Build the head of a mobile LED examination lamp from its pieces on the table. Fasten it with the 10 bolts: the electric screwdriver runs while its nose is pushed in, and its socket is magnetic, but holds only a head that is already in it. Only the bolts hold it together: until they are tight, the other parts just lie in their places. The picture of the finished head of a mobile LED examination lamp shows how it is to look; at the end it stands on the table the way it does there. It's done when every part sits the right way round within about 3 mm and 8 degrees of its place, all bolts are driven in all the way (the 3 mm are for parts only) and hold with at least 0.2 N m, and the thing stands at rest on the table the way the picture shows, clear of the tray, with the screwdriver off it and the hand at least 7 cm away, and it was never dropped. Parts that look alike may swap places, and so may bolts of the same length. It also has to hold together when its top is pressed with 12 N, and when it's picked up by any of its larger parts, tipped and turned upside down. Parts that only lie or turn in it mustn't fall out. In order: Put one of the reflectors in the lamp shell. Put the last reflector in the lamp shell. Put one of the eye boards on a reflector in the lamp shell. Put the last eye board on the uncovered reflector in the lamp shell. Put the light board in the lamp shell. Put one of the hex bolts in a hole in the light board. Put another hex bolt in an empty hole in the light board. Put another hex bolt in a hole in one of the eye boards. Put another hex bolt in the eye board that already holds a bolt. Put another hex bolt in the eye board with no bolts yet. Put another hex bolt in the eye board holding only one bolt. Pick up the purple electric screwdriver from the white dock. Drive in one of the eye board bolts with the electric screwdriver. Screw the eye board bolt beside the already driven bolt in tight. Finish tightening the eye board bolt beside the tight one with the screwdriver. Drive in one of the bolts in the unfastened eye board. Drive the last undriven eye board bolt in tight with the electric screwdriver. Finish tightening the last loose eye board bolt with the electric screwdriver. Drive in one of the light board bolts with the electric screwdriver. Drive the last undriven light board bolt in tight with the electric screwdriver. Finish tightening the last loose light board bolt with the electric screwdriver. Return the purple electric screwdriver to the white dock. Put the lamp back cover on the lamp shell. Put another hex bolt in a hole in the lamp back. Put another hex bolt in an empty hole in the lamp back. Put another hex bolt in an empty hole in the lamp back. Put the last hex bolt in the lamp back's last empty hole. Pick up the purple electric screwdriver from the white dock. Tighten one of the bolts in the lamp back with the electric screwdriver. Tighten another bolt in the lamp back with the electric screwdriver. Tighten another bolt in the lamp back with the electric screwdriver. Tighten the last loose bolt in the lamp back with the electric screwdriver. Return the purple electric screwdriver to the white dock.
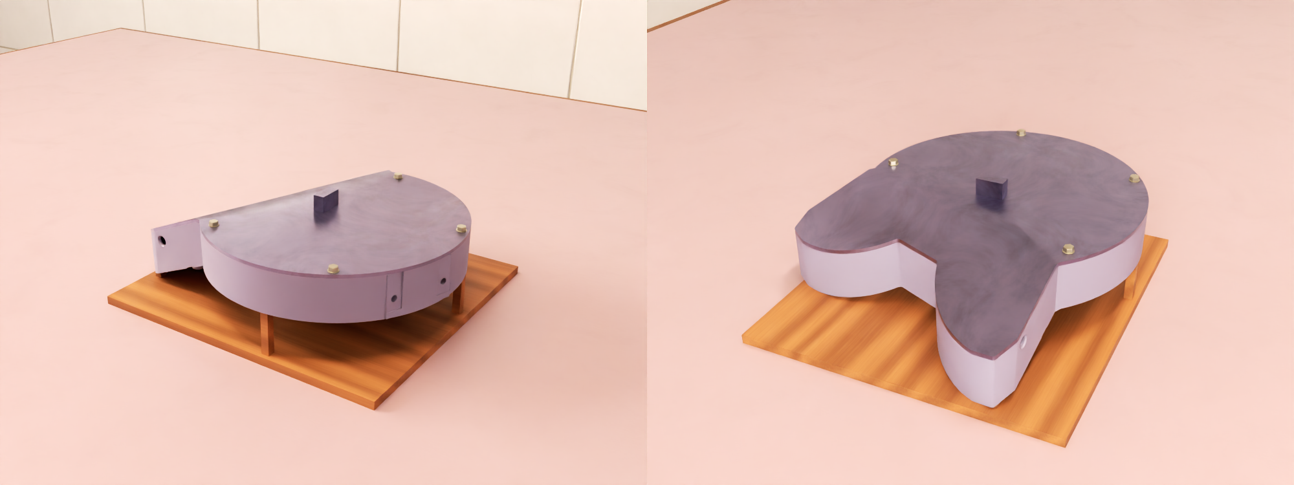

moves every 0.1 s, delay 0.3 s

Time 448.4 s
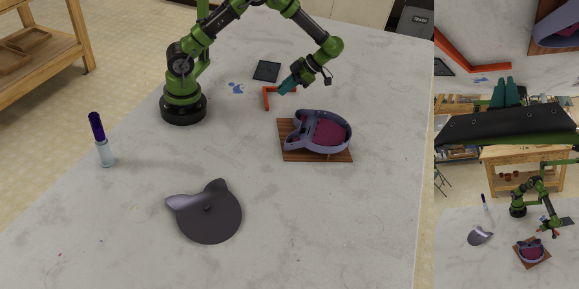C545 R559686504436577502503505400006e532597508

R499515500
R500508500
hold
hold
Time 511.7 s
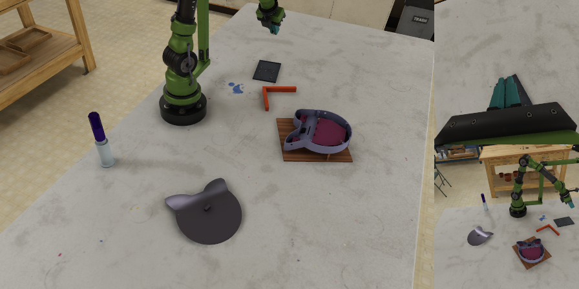C545 R564661577531585542582499442006e491575513

R506453491488501509500e517505505
R507460487487502510500
R509469481486502511500
R512484474487503511500
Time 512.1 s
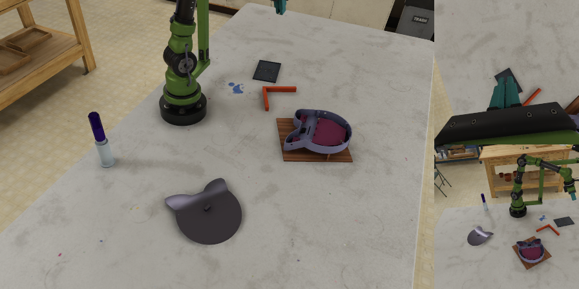C545 R566639573524593527580497440006e491574511

R516496466487504511500
R519502460487504511500
R519505459488504510500
R516514464488504510500
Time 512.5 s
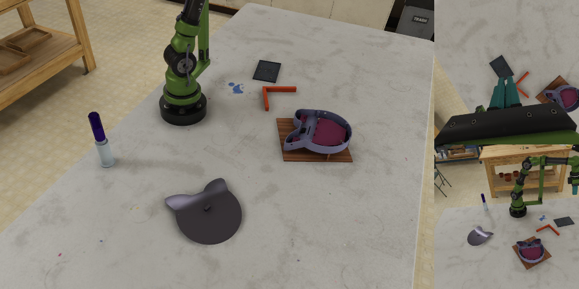C545 R570625564510599508578497437006e502578515

R513526471487504511500
R510539479488503511500
R507548485490501510500
R505551488491501509500
